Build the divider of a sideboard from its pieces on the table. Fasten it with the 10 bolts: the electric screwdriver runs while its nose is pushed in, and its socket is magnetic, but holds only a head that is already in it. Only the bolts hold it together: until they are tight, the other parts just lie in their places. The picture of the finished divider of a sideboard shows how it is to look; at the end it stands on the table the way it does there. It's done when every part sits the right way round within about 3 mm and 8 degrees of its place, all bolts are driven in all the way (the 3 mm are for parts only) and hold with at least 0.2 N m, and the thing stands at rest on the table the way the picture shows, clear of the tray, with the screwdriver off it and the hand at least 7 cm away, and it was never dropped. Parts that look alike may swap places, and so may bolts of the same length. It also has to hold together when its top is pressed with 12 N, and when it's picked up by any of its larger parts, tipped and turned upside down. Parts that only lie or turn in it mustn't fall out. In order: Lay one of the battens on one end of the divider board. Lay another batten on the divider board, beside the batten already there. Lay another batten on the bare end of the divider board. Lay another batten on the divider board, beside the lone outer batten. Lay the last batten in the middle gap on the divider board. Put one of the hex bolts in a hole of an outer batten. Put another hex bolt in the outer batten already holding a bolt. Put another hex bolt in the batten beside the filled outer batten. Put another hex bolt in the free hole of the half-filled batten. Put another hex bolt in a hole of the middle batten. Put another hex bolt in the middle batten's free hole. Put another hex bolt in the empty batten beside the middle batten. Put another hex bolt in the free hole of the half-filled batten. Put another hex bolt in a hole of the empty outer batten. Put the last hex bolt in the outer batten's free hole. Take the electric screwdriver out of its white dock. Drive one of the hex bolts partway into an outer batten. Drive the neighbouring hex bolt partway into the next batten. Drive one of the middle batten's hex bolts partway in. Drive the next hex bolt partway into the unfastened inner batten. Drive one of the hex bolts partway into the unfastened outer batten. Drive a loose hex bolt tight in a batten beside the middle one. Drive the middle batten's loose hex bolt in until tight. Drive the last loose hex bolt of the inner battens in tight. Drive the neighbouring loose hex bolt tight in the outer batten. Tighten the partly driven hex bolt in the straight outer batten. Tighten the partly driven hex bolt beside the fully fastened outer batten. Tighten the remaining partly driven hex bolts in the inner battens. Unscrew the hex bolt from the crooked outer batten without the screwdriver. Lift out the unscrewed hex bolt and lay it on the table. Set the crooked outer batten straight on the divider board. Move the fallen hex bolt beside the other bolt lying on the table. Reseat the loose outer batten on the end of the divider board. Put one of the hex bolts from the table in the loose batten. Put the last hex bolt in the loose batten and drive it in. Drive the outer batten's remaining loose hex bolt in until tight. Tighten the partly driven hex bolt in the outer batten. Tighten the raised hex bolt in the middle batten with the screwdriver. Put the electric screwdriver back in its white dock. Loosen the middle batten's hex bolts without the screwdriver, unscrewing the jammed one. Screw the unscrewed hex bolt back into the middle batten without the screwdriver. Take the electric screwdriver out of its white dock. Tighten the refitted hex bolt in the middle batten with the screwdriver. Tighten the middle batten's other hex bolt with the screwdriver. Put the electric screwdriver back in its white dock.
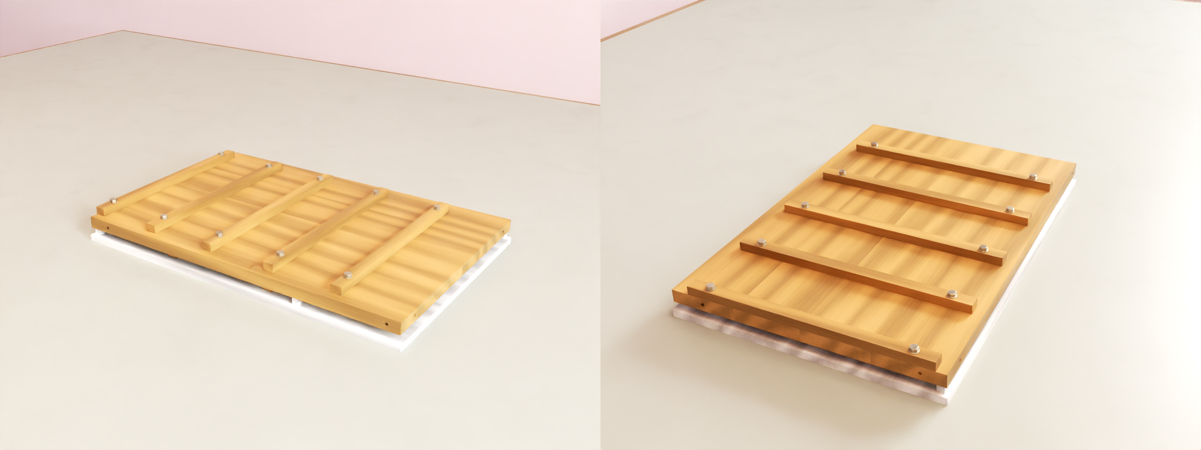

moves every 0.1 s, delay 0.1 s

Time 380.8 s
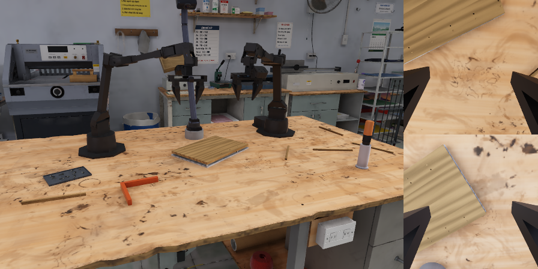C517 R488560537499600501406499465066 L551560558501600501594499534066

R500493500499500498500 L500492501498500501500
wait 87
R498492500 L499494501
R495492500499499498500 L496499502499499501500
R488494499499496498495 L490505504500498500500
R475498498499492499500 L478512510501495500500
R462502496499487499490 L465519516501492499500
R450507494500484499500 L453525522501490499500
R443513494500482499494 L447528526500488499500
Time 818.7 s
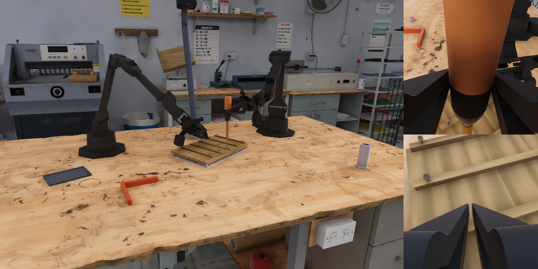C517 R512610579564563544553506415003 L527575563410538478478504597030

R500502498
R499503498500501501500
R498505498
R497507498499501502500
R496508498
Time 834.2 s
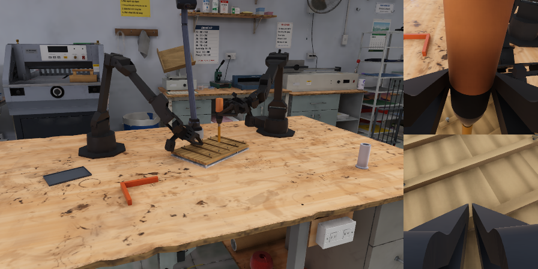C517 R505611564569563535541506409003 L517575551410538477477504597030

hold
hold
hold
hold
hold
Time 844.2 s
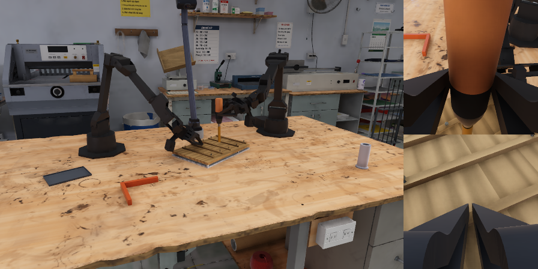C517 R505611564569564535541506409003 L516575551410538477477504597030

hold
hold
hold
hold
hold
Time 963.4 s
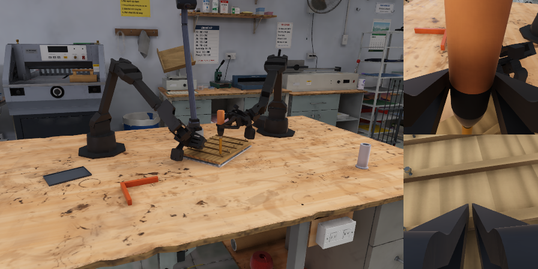C517 R505610552553560560573503432003 L517585542411533469469504595030

L503510499
L503511500
L503511500503499498500
hold
hold
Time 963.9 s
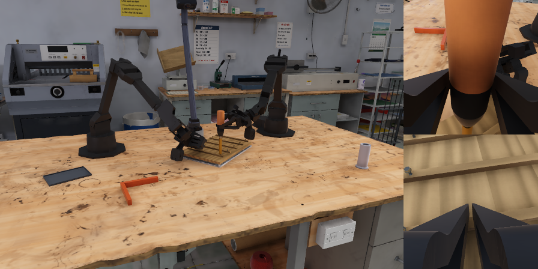C517 R505610552553560560573503432003 L517585542411533469469504595030

hold
hold
hold
L503510500
hold
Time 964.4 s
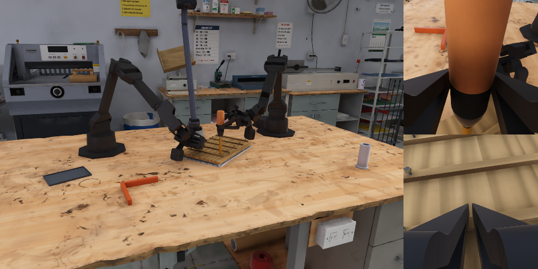C517 R505610552553560560573503432003 L517585542411533469469504595030

hold
L502499500501499500500
L501483499498499503500
L500474499497498504500
L499471500496498503500
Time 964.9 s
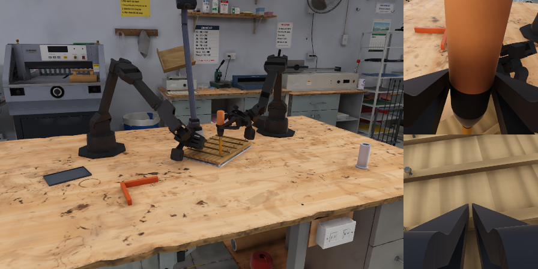C517 R505610552553560560573503432003 L517585541411533469468504595030

L498465501495498503500
L498456500
L497445503494499504500
L493438509493500504500
L486438521491503504500
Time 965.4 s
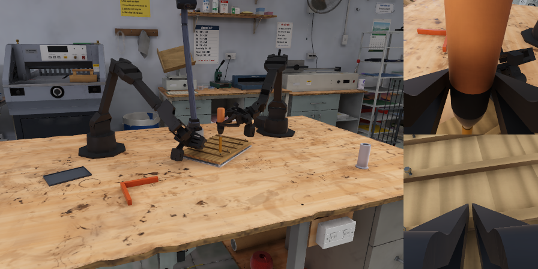C517 R505610552553560560574503432003 L517580542412533467466503594030

L477439536491505505500
L470445548492507505500
L466455556493508505500
L465469558496508504500
L465484558498508503500
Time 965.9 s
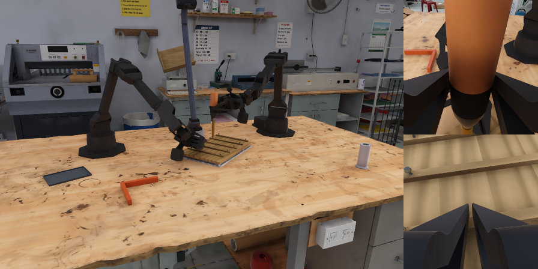C517 R505610552553560560574503432003 L509568554409529471472508596030

L467499552501508501500
L470511545503507500500
L478511532503505500500
L486509518
L493504507501501500500
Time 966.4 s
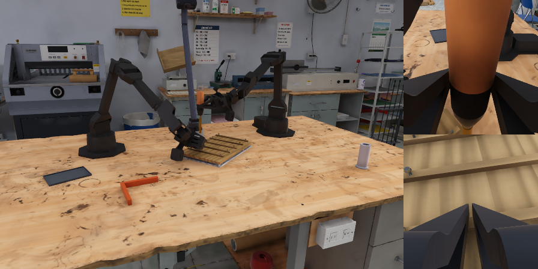C517 R505610552553560560574503432003 L496571574407531482483506598030

hold
hold
hold
hold
hold
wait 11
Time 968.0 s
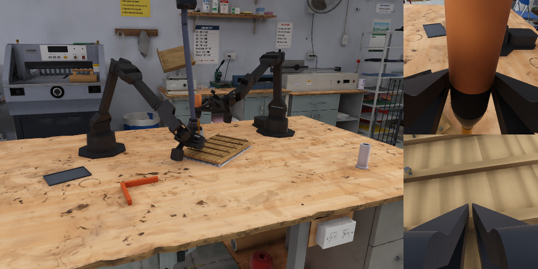C517 R505610552553560560574503432003 L494574576407532483484505599030

hold
hold
hold
hold
hold
hold
hold
hold
hold
hold
hold
hold
hold
hold
hold
hold
hold
hold
R498503500
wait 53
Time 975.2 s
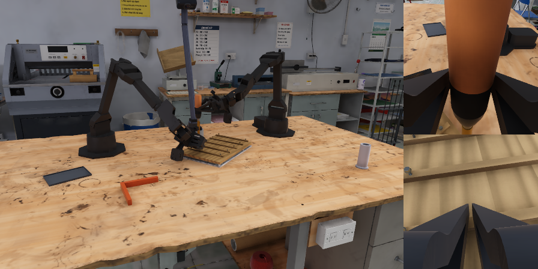C517 R506610552553560560574503432003 L494574576407533483484504599030

hold
hold
hold
hold
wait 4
L500493499
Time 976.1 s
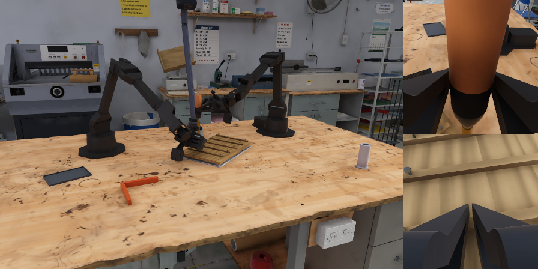C517 R506610552553560560574503432003 L494574576407533483484504599030

L501497499
L502503499
L503508500500501503500
L502507499500503503500
L500503498500505503500
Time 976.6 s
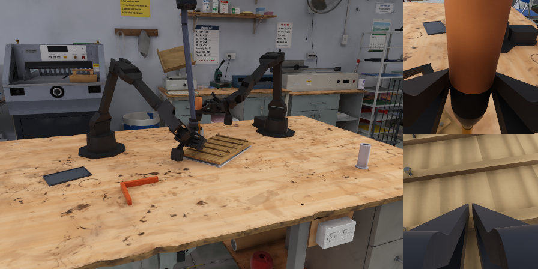C517 R505610552553560560574503432003 L495578577407532484485505599030

L499499498500505503500
L498496498499505502500
L497492498
hold
hold
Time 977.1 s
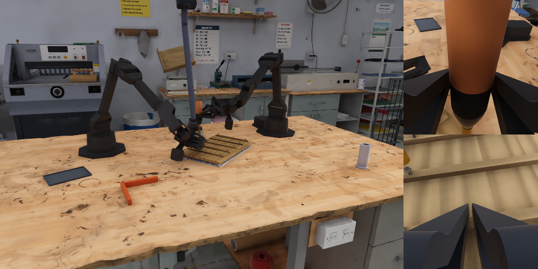C517 R505610552553560560574503432003 L495581577406533490491504599030

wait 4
L498488497498501503500
L498490497
L498491497498502503500
L498494496498503502500
L498495496498505502500
L498495496
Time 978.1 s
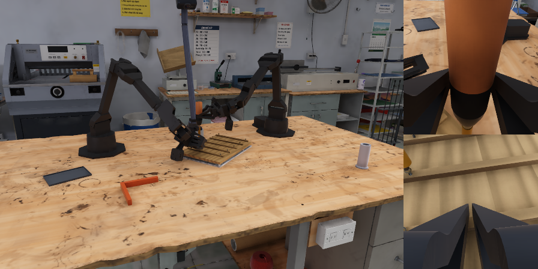C517 R505610552553560560574503432003 L495582577406532492493504600030

L498495497499504502500
L499500498500502501500
L500505499501501499500
L500510499501500498500
L501512500501500497500
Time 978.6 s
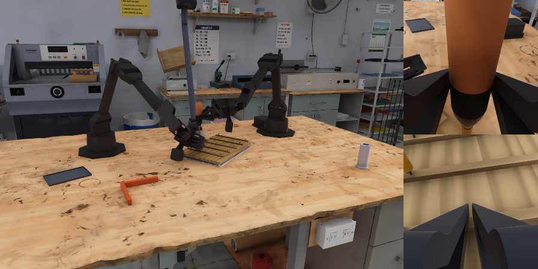C517 R505610552553560560574503432003 L495583577405532496497504600030

L501511500
hold
hold
hold
hold
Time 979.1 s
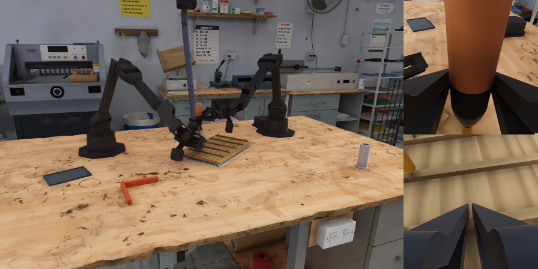C517 R505610552553560560574503432003 L495584576406532496497505600030

hold
L500509502
L500497501501499500500
L500482500498499503500
L499473499498498504500
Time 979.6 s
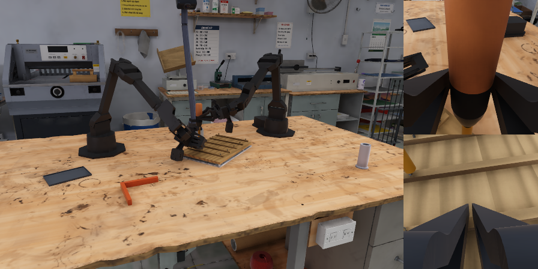C517 R505610552553560560574503432003 L495584576405532495497505600030

L498470498497497504500
L498465498497496504500
L497460499496496504500
L497457501497494504500
L497456502497492504500
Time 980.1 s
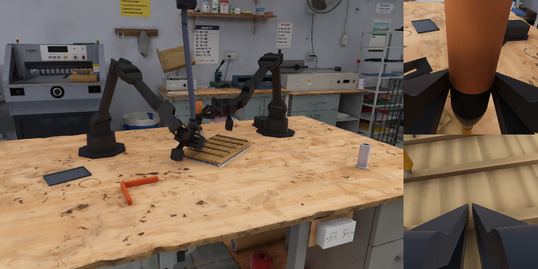C517 R505610552553560560574503432003 L495581575406532492493504600030

L497458503497492504500
L497464503497494504500
L499471502
hold
hold
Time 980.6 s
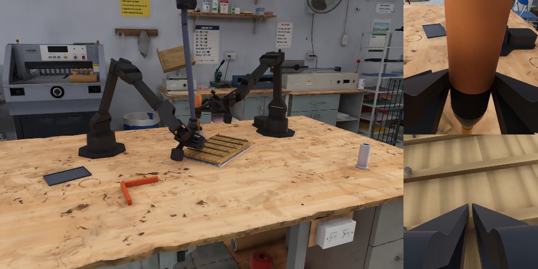C517 R505610552553560560574503432003 L494574576407532484485505599030

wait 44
L500478501
hold
hold
hold
hold
hold
hold
hold
hold
hold
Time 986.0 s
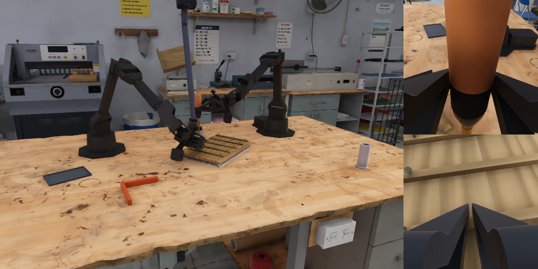C517 R505610552553560560574503432003 L494574576407532483484505599030

hold
hold
hold
hold
hold
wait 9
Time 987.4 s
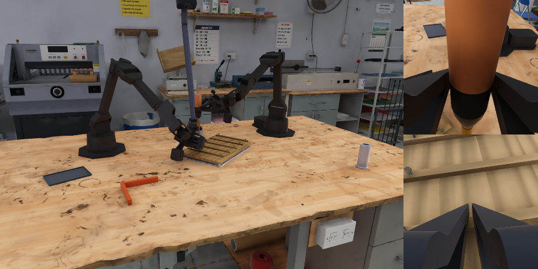C517 R505610552553560560574503432003 L494574576407532483484505599030

hold
hold
hold
hold
hold
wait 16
